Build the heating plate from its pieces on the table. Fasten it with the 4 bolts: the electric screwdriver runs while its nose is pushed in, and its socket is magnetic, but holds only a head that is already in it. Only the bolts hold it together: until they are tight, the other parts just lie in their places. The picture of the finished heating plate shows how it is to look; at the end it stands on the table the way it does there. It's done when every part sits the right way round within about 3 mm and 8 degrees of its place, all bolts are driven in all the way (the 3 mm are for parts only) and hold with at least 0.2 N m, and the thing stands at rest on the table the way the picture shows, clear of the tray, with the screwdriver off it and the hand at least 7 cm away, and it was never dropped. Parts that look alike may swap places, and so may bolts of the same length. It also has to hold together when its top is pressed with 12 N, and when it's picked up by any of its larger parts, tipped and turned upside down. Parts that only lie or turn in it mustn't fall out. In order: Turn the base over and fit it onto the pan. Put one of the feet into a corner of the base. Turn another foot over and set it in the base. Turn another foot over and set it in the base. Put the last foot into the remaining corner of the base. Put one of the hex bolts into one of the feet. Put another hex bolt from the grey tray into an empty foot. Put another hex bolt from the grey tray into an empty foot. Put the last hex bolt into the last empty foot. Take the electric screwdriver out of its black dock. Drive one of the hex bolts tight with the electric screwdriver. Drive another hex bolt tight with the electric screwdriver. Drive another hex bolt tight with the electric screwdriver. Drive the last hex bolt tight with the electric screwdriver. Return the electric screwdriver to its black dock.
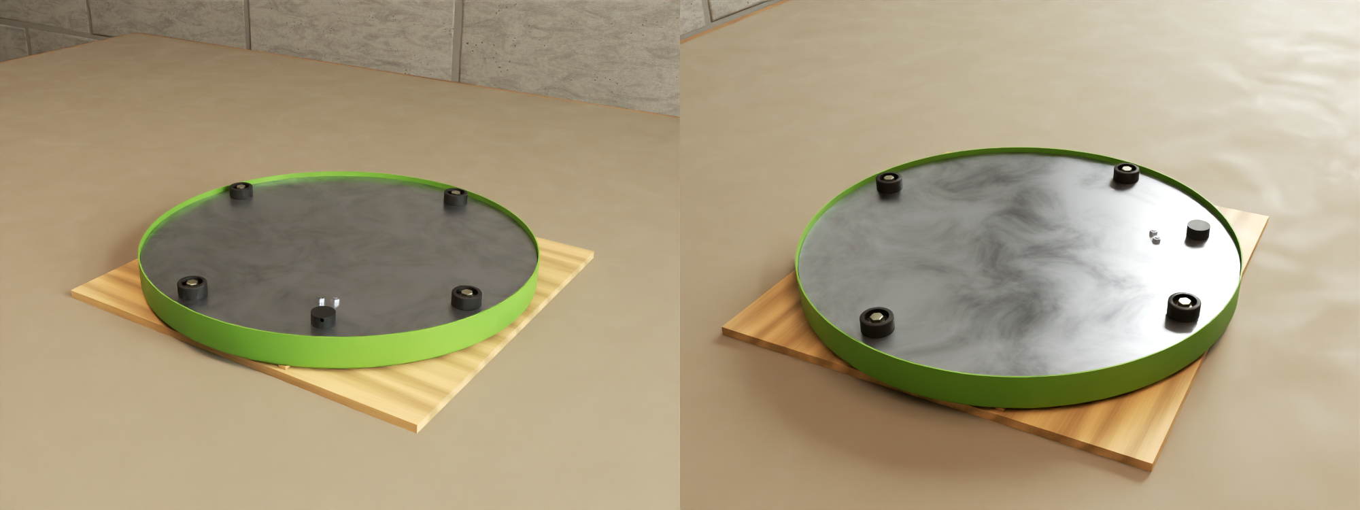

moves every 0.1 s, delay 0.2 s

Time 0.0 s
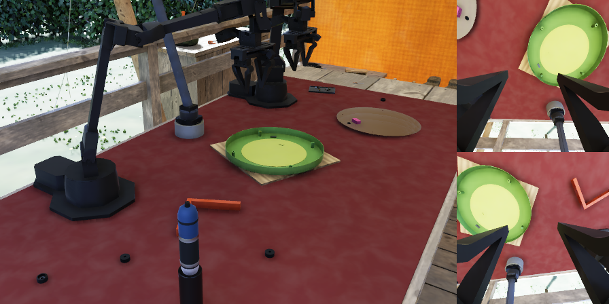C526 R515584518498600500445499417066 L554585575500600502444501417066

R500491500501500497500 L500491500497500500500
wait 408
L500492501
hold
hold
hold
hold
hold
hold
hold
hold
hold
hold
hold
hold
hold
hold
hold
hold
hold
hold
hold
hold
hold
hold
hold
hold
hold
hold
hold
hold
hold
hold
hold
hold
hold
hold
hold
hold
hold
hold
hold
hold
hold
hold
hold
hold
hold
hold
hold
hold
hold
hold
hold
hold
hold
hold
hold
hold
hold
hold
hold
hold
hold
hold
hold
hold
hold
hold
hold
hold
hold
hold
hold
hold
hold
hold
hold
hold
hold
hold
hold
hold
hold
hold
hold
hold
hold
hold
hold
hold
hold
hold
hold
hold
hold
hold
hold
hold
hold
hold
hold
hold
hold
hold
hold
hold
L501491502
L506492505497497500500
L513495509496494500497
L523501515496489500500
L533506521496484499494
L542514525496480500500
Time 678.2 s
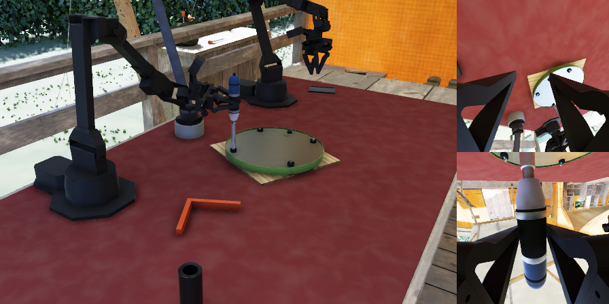C526 R507602536597514481518504598031 L575601619491594466533471410044

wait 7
R496527496
R497526496
R497524496499501507500
R497520497500501506500
R497517497500501505500
R498513498500501504500
R498509498501501503500
R499505499501500502500
R499501499501500501500
R500497500501500500500
R501493501502500499500
R501490501502500498500
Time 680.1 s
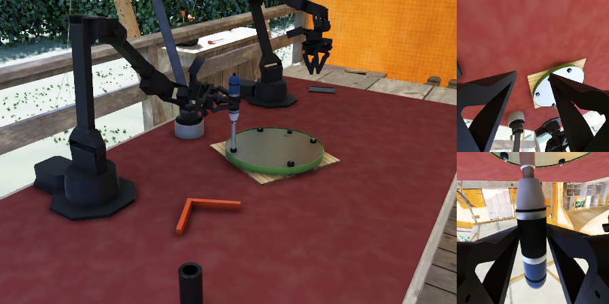C526 R507602536597514481518504598031 L575601619491594466533471410044

R501488501
R502488502
R502488502502500497500
hold
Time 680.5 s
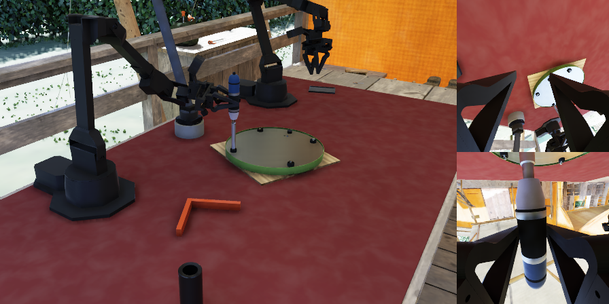C526 R507601536597514481518504598031 L575601619491594466533471410044

hold
hold
hold
hold
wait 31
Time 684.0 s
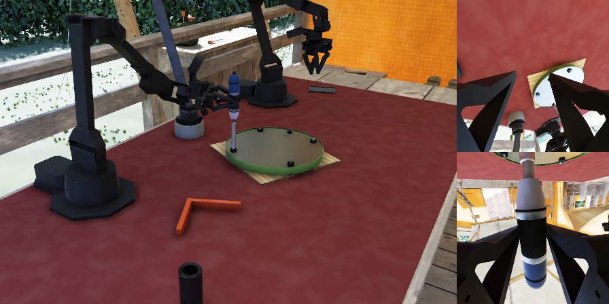C526 R507601536597514481518504598031 L575601619491594466533471410044

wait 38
R501491502502500498500
R501493502
R501497502502500499500
R500500502501500500500
R500504502501500501500
R499506502
R499507502
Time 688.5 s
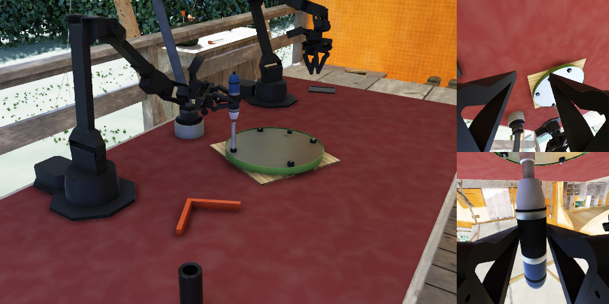C526 R507601536597514481519504598031 L575601619491594466533471410044

R499507502501500502500
hold
R499506502
hold
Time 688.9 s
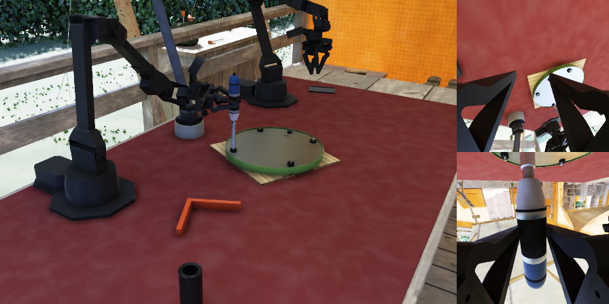C526 R507602536597514481519504598031 L575601619491594466533471410044

hold
R500506502
hold
R500506502
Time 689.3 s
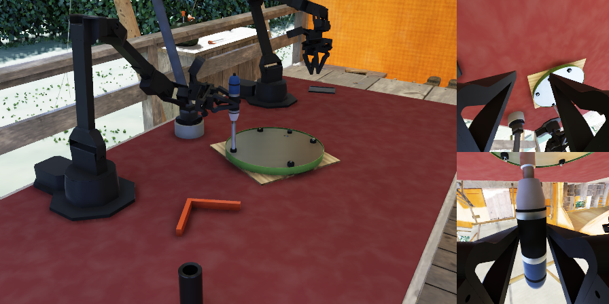C526 R507602536597514481519504598031 L575601619491594466533471410044

hold
R499506502
hold
R499506501
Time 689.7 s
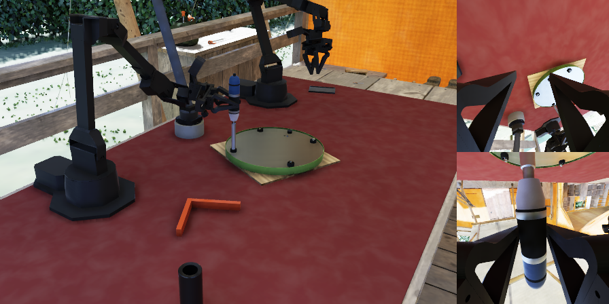C526 R508602536597514481519505598031 L575601619491594466533471410044

hold
R499506501
hold
R499507501
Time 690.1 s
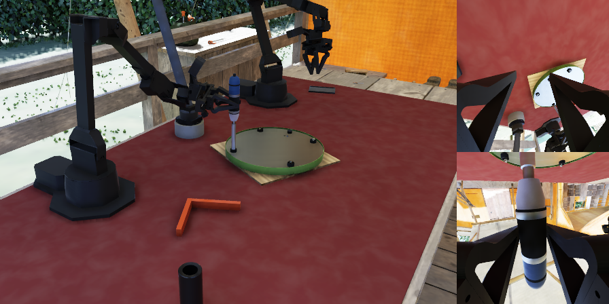C526 R508602536597514481519505598031 L575601619491594466533471410044

hold
hold
R499506502
hold
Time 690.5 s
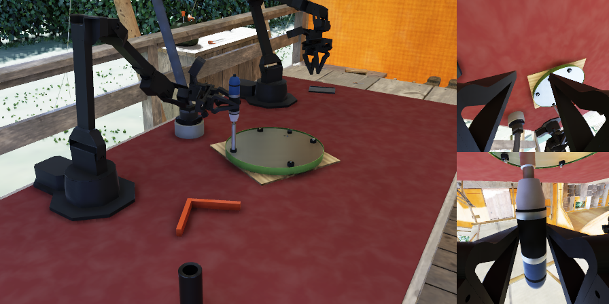C526 R508603537597514481519505598031 L575601619491594466533471410044

R499506502
R499506502
R499506502
R499506502
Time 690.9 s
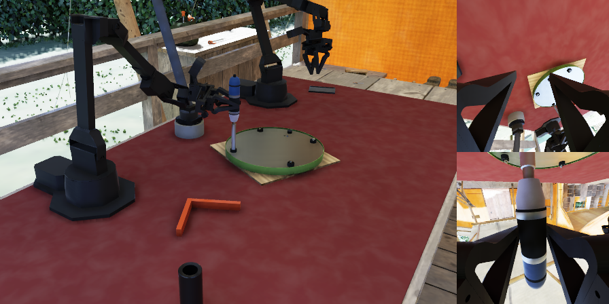C526 R508603537597514481519505598031 L575601619491594466533471410044

R499506502
hold
R499506502
hold
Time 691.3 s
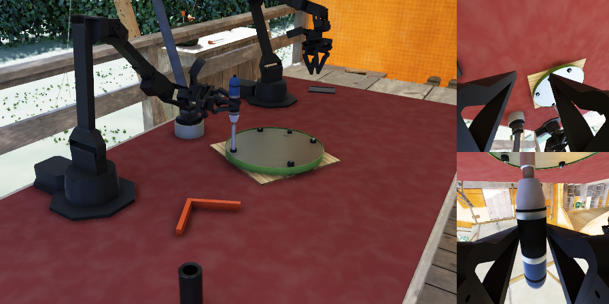C526 R508603537597514481519505598031 L575601619491594466533471410044

hold
hold
hold
hold
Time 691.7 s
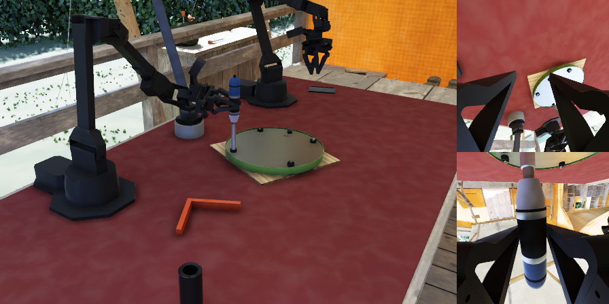C526 R508603537597514481519505598031 L575601619491594466533471410044

hold
hold
hold
hold
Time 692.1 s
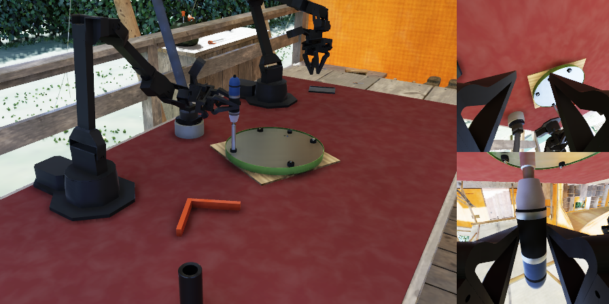C526 R508603537597514481519505598031 L575601619491594466533471410044

hold
hold
hold
hold
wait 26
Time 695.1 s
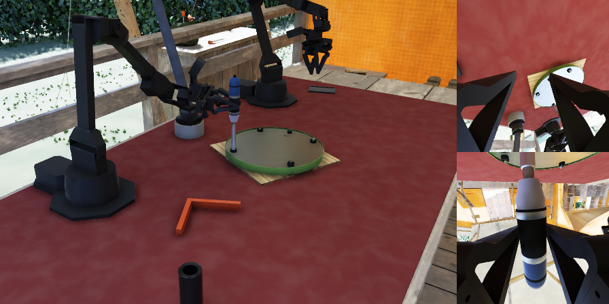C526 R508603537597514481519505598031 L575601619491594466533471410044

hold
hold
hold
hold
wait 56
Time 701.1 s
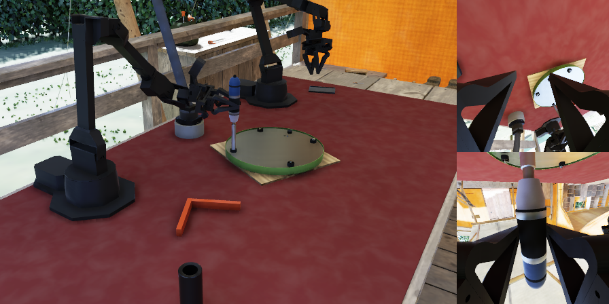C526 R508603537597514481519505598031 L575601619491594466533471410044

hold
hold
hold
hold
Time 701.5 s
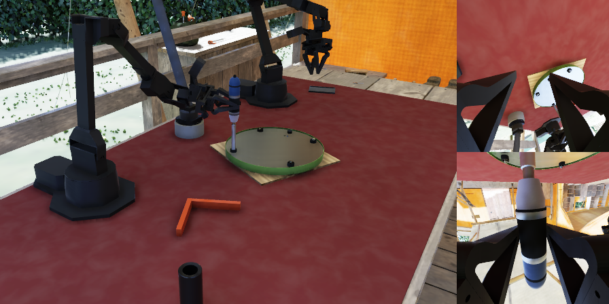C526 R508603537597514481519505598031 L575601619491594466533471410044

hold
hold
hold
hold
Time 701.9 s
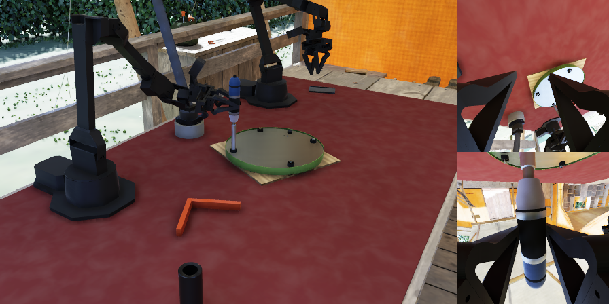C526 R508603537597514481519505598031 L575601619491594466533471410044

hold
hold
hold
hold
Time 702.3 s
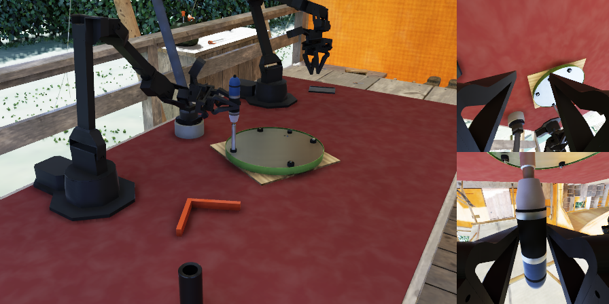C526 R508603537597514481519505598031 L575601619491594466533471410044

hold
hold
hold
hold
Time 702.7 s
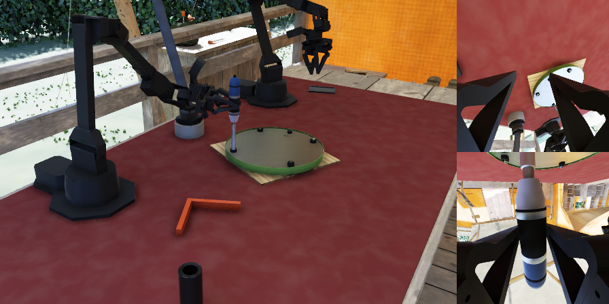C526 R508603537597514481519505598031 L575601619491594466533471410044

hold
hold
hold
hold
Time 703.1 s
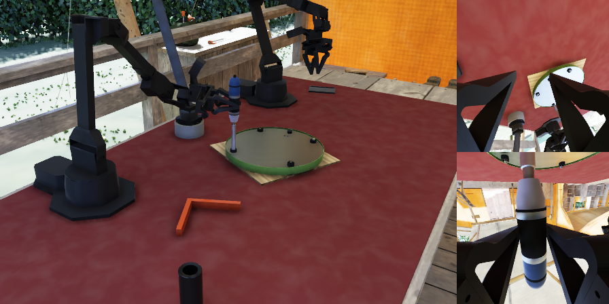C526 R508603537597514481519505598031 L575601619491594466533471410044

hold
hold
hold
hold
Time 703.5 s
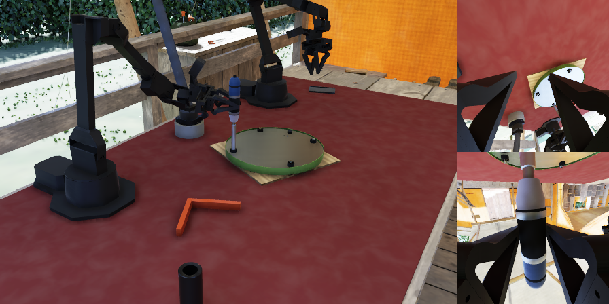C526 R508603537597514481519505598031 L575601619491594466533471410044

hold
hold
hold
hold
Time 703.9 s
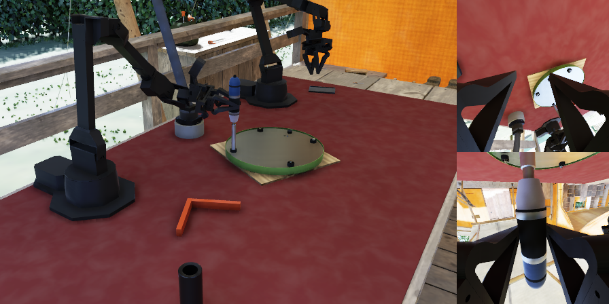C526 R508603537597514481519505598031 L575601619491594466533471410044

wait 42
R499504502
R499503502501500501500
R499499502
R499494502502500500500
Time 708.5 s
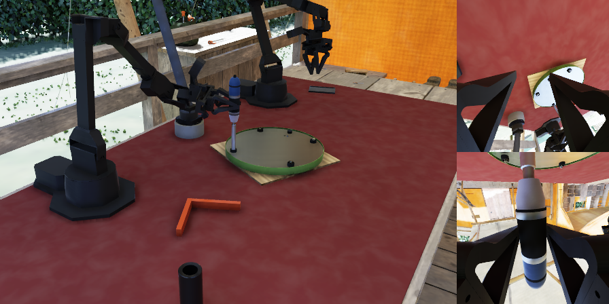C526 R508603537597514481519505598031 L575601619491594466533471410044

R500488502502500499500
R500484502503500498500
R501480502
R501474503503499497500
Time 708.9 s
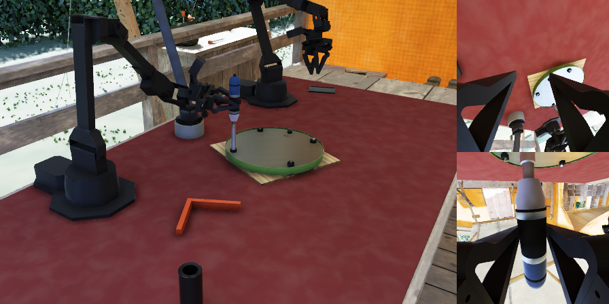C526 R508602537597514480519505598031 L575601619491594466533471410044

R503467503504500497500
R507459502504501496500
R517459504504502497500
R531464507503504499500
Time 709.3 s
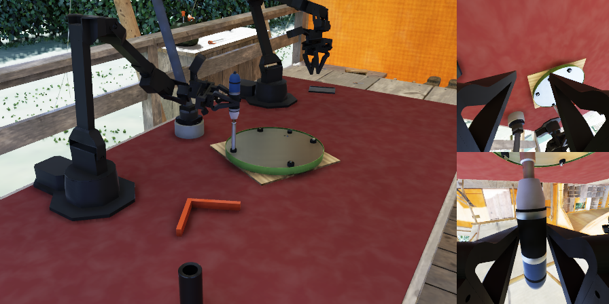C526 R508599537597515480519506598031 L575601619491594466533471410044

R545468511503506500500
R558474514503507501500
R566478517504506501500
R570478517504505500500
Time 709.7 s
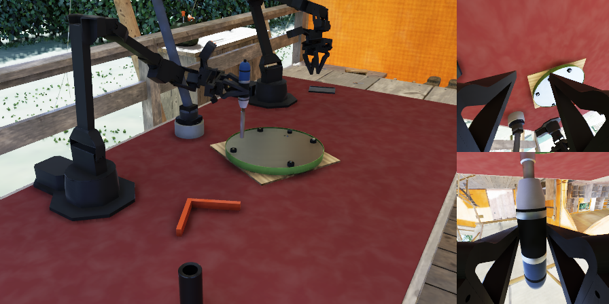C526 R519592540595518476523506597031 L575601619491594466533471410044

R571476517505504499500
R571474517505503498500
R570473517506502497500
R570473517506501496500
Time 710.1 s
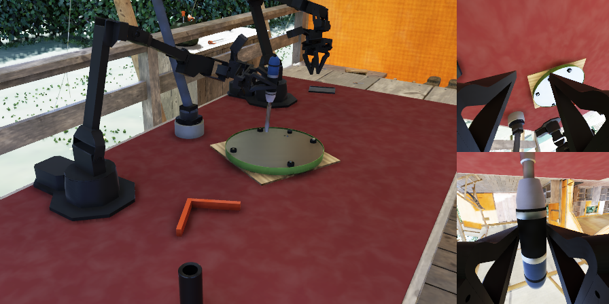C526 R540590545593522472528505596031 L575601619491594466533471410044

R568474516506500494500
R564475514506499493500
R555479510505499493500
R543484505504499493500
